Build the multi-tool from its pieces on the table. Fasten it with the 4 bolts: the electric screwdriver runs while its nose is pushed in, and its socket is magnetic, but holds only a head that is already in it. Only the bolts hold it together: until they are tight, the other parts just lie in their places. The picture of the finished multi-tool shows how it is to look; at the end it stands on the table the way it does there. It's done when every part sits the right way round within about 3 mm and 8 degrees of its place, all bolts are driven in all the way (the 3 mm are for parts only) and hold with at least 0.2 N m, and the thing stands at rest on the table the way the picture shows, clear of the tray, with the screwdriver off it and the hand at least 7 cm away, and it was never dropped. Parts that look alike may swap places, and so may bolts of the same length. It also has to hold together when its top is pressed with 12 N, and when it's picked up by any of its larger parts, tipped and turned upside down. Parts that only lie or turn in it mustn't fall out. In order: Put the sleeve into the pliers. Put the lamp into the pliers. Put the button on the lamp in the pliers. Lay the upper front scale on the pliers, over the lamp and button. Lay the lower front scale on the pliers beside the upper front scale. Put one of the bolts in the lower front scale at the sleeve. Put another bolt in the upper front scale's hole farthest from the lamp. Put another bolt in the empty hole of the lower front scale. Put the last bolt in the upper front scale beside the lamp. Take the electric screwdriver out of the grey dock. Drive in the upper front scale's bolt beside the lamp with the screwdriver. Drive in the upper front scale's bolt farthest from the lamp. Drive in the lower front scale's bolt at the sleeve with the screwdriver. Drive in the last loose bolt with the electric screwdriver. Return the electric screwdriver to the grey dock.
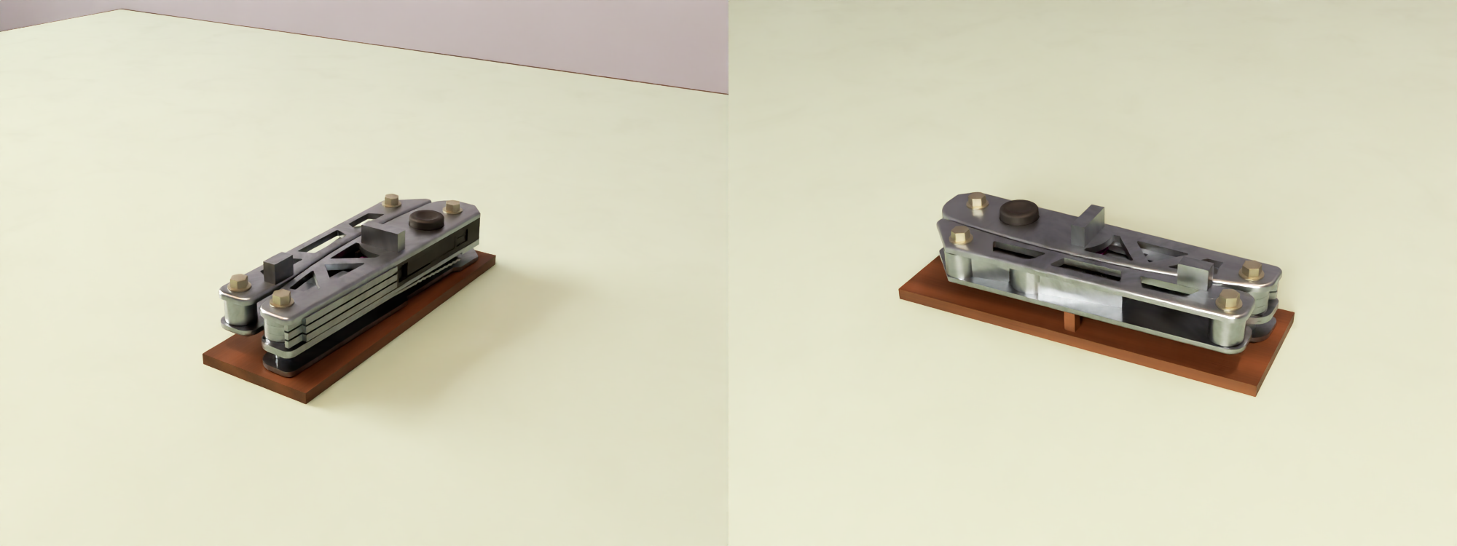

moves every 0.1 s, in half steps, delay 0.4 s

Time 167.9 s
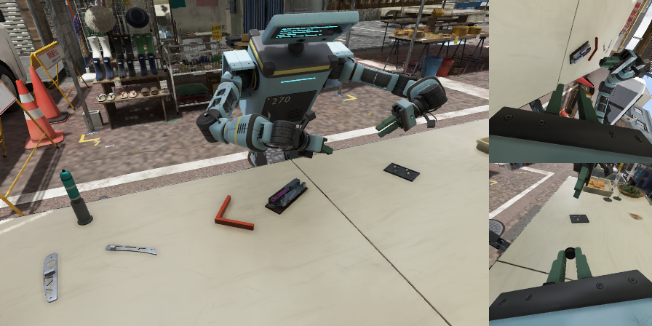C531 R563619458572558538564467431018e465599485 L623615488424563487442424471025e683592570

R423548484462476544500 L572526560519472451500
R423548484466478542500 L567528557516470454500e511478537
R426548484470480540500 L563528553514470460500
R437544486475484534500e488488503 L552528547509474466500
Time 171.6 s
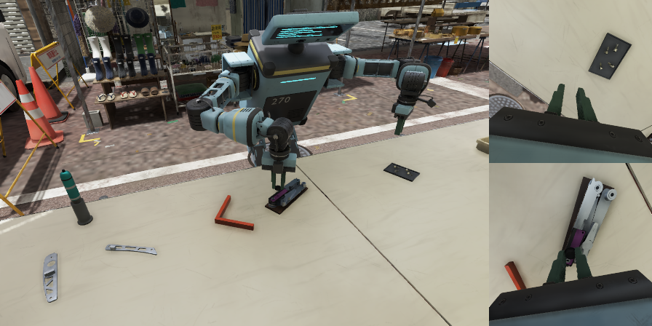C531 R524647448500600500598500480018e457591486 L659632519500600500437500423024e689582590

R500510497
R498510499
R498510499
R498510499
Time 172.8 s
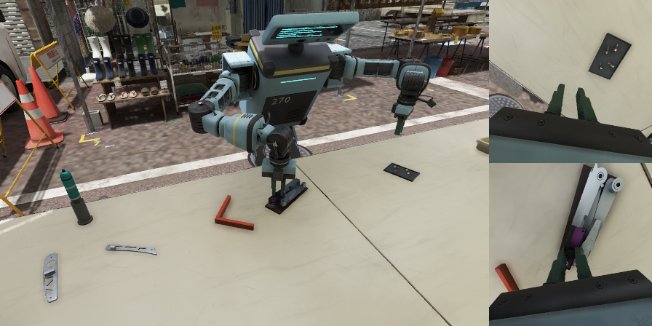C531 R523652446500600500598500480018e458594486 L659632519500600500437500423024e689582590

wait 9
R500504500500500500514
R500504500500500500508
hold
hold
hold
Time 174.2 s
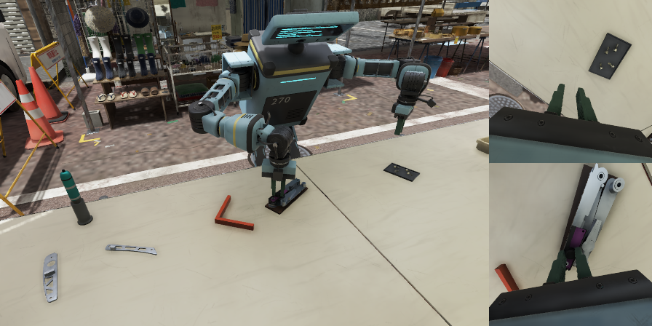C531 R523653446500600500598500480018e458594486 L659632519500600500437500423024e689582590

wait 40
R500496500
R500486500
R500472500
R500462500
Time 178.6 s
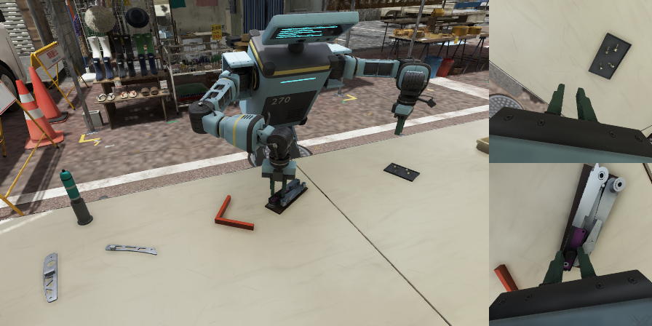C531 R523653446500600500598500480026e458594486 L659632519500600500437500423024e689582590

R500458500
R500464500
R500476500
R500488500
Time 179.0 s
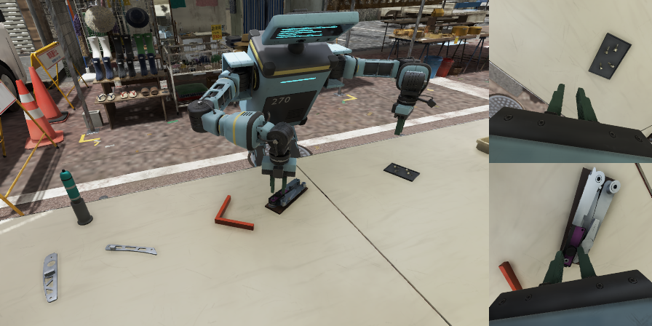C531 R523648446500600500598500480026e457592486 L659632519500600500437500423024e689582590

hold
hold
hold
hold
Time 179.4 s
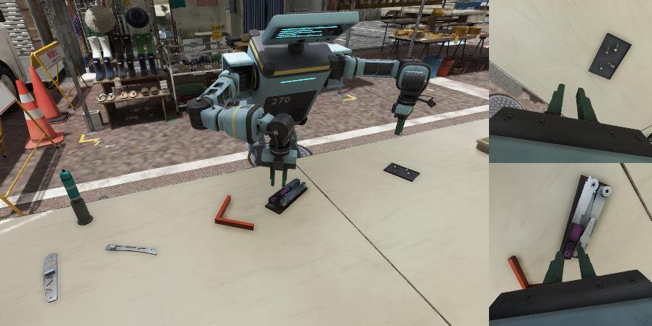C531 R523642446500600500598500480026e457590485 L659632519500600500437500423024e689582590

hold
B500499500
B500496500
B500494500
B500492500
B500490500
B500488500
B500486500
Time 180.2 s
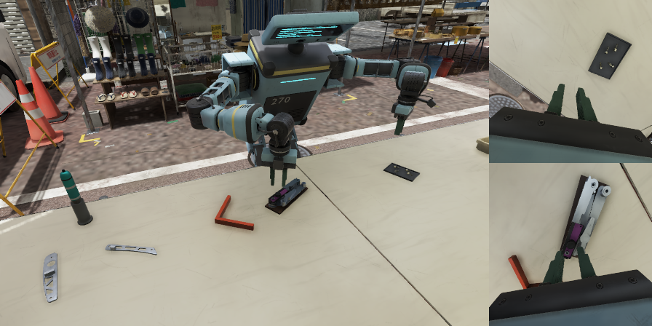C531 R523642446500600500598500480026e456590485 L658632519500600500437500423024e688582589

B500484500
B500482499
B500480499
B500478500
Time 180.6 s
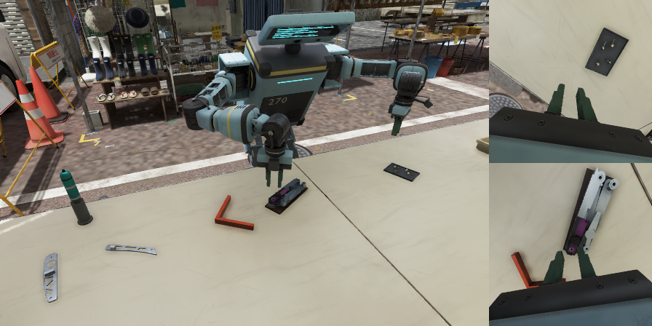C531 R518642444500600500598500480026e451590483 L653632518500600500437500423024e683582588

B500477500
B501475500
B501473500
R500500500 B500471500
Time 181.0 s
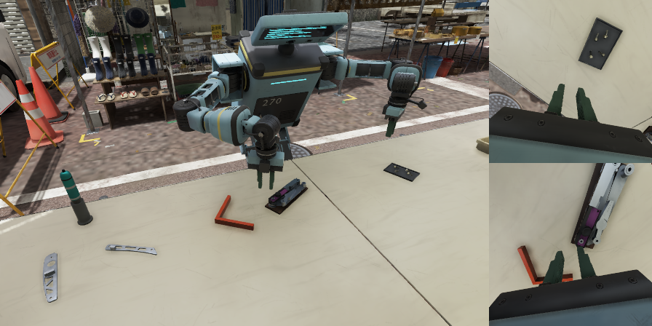C531 R510642442500600500598500480026e443590481 L645632515500600500437500423024e675582585

B500470499
B500469499
B500468499
B500466500
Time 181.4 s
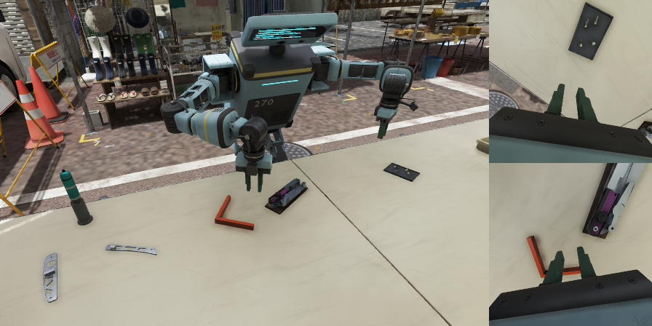C531 R499642438500600500598500480026e432590477 L635632511500600500437500423024e664582581

B500465500
B500464500
B500463499
B501462499
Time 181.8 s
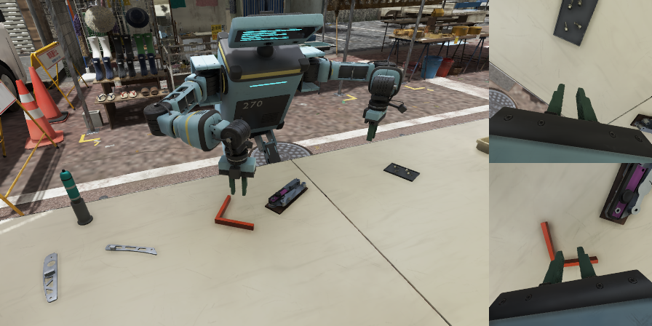C531 R486642434500600500598500480026e418589472 L621632506500600500436500423024e650582576

B501462499
B500461500
B500461500
B500460500
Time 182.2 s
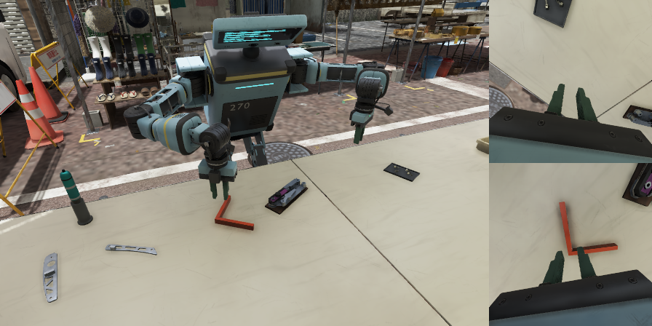C531 R470642429500600500598500480026e402589467 L606632501500600500436500423024e635582570

B500460499
B500460499
B500460499
B500460500
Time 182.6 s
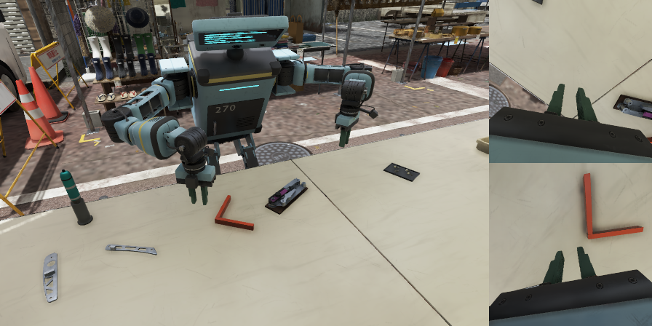C531 R454642423500600500598500480026e386589462 L589632495500600500436500423024e619582565

B501460500
B501461499
B500461499
B500462500
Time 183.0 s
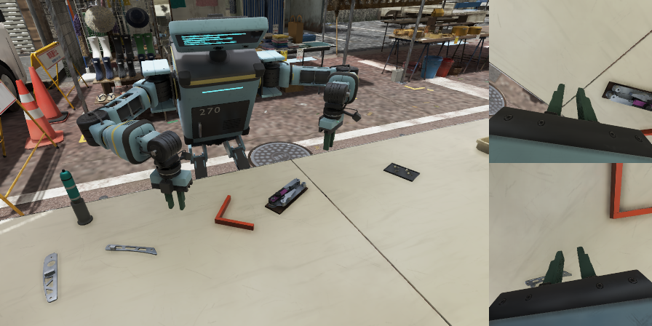C531 R436642417500600500598500479026e369589456 L572632489500600500436500423024e602582559

B500462500
B500463499
B500464499
B500465500
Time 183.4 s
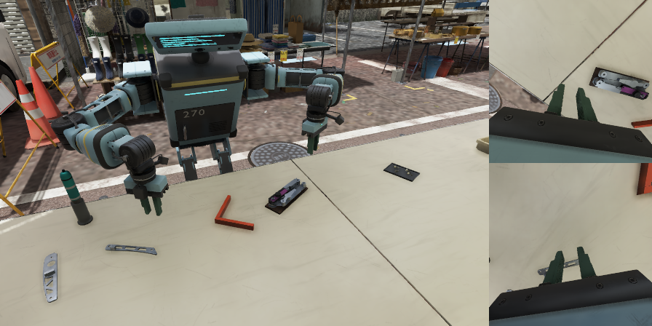C531 R420642412500600500598500479026e352590451 L556632483500600500436500423024e585582553

B500466500
B500467499
B501469499
B501470500
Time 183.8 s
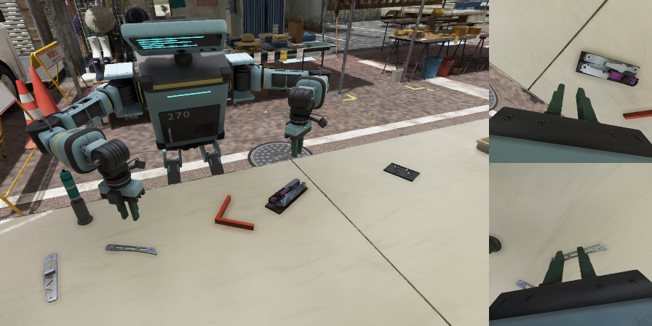C531 R404642407500600500598500479026e337589446 L540632478500600500436500423024e570582548

B500472500
B500473500
B500475499
B500476499
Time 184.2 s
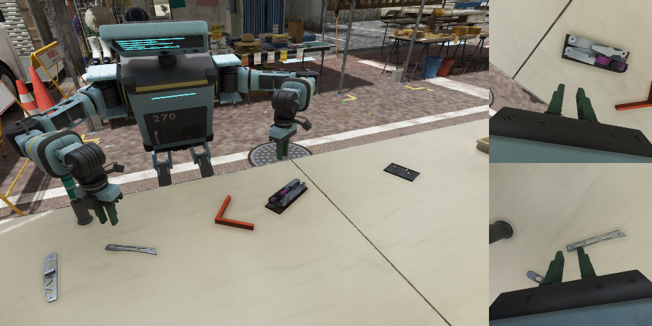C531 R390642402500600500598500479026e324589442 L527631473500600500436500423024e557582543

B500478500
B500480500
B500482500
B500484500
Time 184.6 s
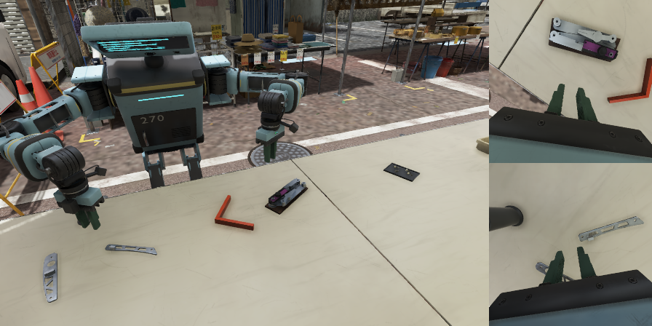C531 R379642399500600500598500479026e313589438 L515632470500600500436500423024e546582539

B500486500
B500488500
B500490500
B500492500
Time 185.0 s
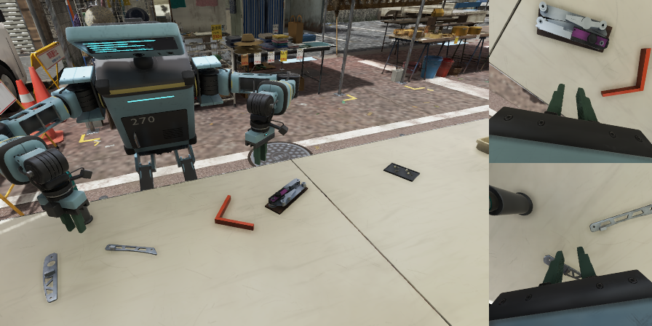C531 R371642396500600500598500479026e305590436 L507632467500600500436500423024e538582537

B500494500
B500496500
hold
hold
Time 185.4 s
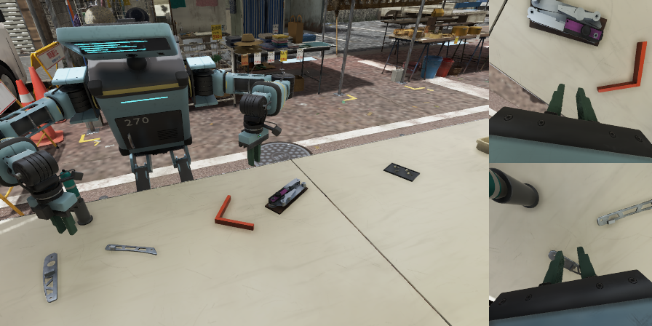C531 R366642394500600500598500479026e301590434 L503632465500600500436500423024e534582535

hold
hold
hold
hold
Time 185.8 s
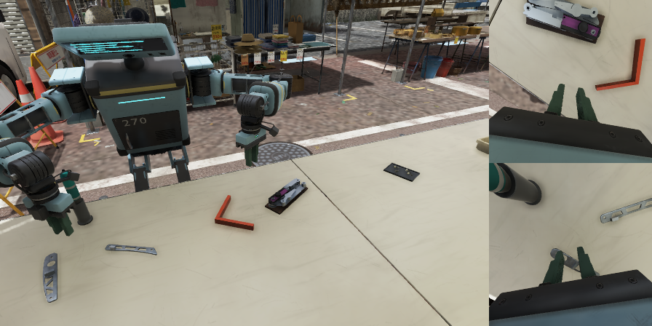C531 R365642394500600500598500479026e300590434 L501632465500600500436500423024e533582535

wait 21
R498498493500508500500
R497494485500518500503
R496496473500532500500
R495502465500542500496
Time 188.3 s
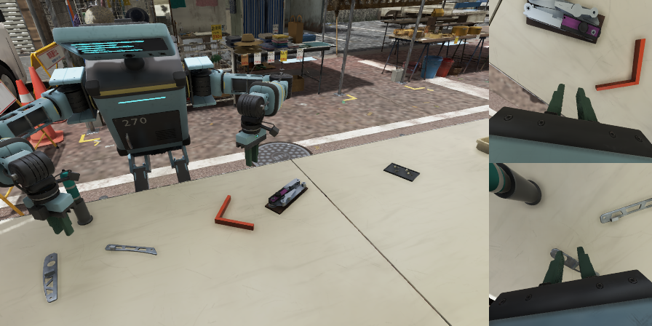C531 R365642394500600500598500479026e300589434 L501632465500600500436500423024e533582535

R491510460500550500500
R490514458500552500500
R490520461500552500500
R492524463499550502500
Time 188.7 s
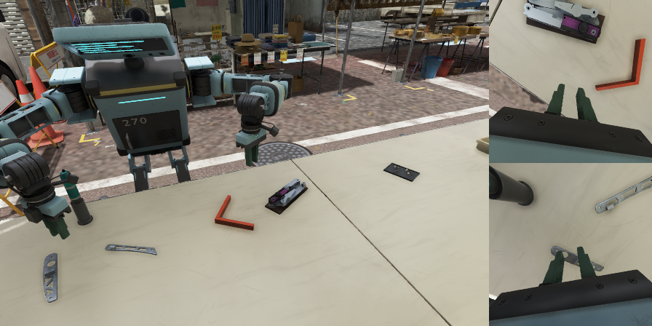C531 R364641389500600500591500458025e302590433 L501632465500600500436500423024e533582535

R493528467499542502500
R494530472500532500500
R495528483500520500500e510504498
R496522492
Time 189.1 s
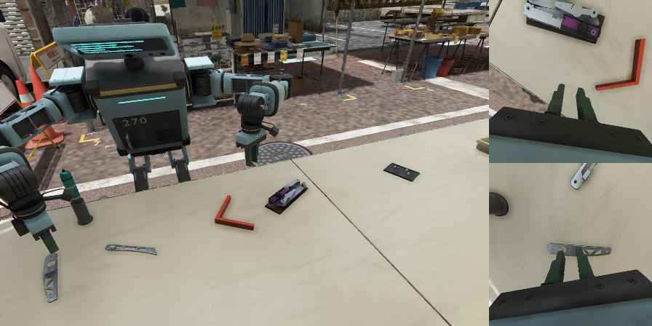C531 R362645380499600500567500426022e306592432 L501632465500600500436500423024e533582535

R500512497500502500500
hold
hold
hold
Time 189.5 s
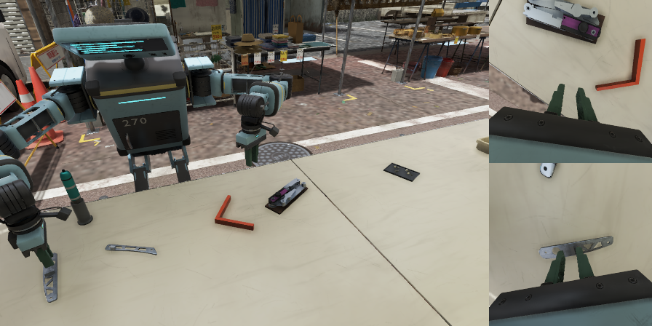C531 R361651376499600500554501416022e309593431 L501632465500600500436500423024e533583535

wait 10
R500500500500500500503
R497504497
R494512495498500499494
R492518494
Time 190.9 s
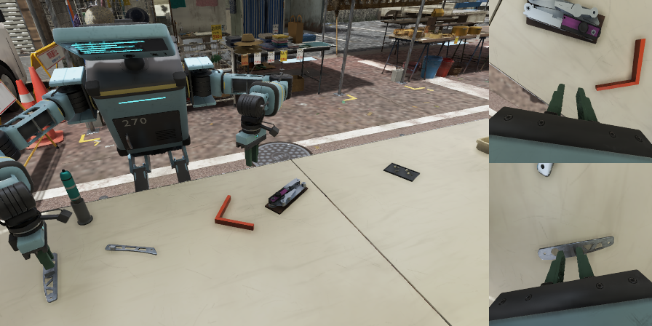C531 R361652376499600500554501416022e309594431 L501632465500600500436500423024e533583535

R491522492
R494524495
R497522497
R498518499
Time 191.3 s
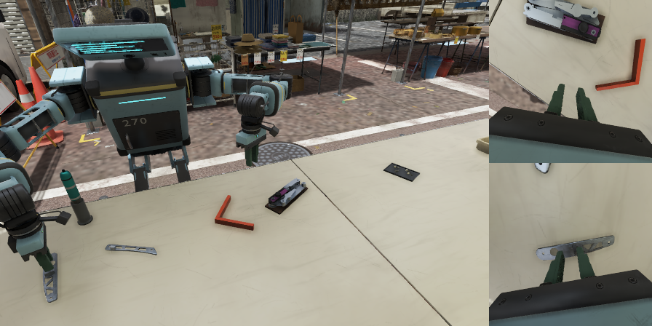C531 R360654375500600500554500416019e309595432 L501632465500600500436500423024e533583535

R498516499
R498512499
R500508500
hold
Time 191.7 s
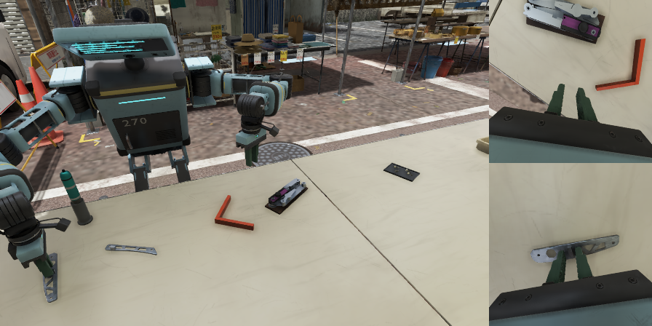C531 R359659374500600500554500416019e309597432 L501632465500600500436500423024e533583535

hold
R500500500500500500480
hold
hold
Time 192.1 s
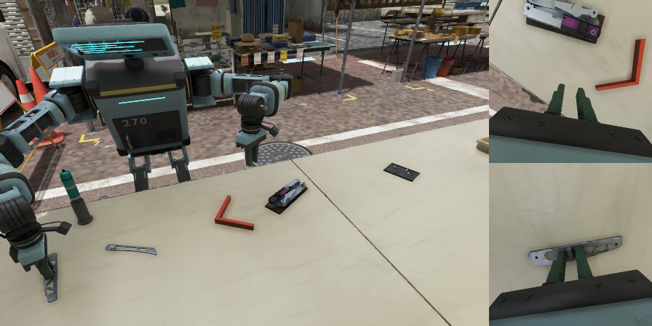C531 R359661374500600500554500416019e309598432 L501632465500600500436500423024e533583535

hold
hold
hold
hold
hold
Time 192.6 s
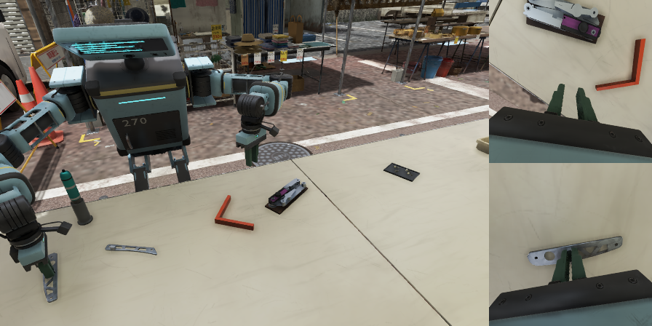C531 R359661374500600500554500416006e309598432 L501632465500600500436500423024e533583535

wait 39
R500496500
R500484500
R498468499
R501452498
R504444501
R503448503
R499456502
R497466500
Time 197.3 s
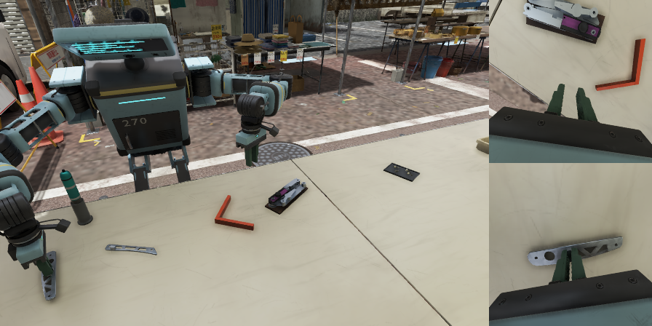C531 R359656374500600500554500416006e309595432 L501632465500600500436500423024e533583535

R500476500
R500488500
hold
hold
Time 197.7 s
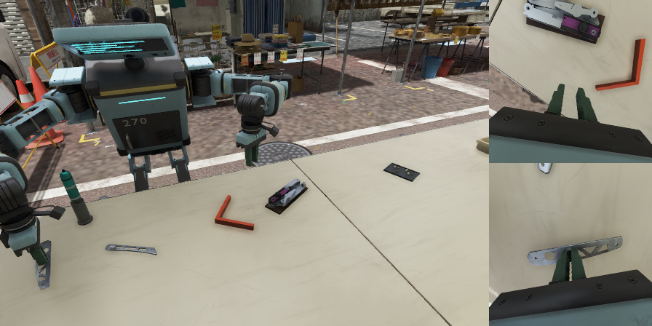C531 R359646374500600500554500416006e308591431 L501632465500600500436500423024e533582535

hold
hold
hold
B500502500
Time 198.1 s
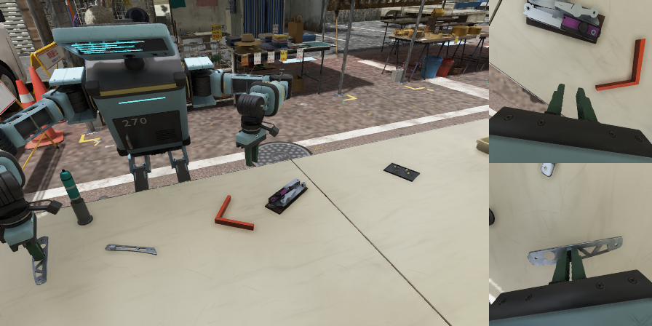C531 R359643374500600500554500416006e308591431 L501632465500600500436500423024e533583535

B500505500
B500508500
B500511500
B500514500
B500517501
B500519501
B500521500
